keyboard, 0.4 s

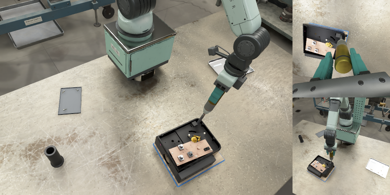R 289 576 461, -8 100 -1, 64 6 77, 42. Camera 829, 6 80 60, 100 -8 0

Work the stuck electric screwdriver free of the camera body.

> f7 x1
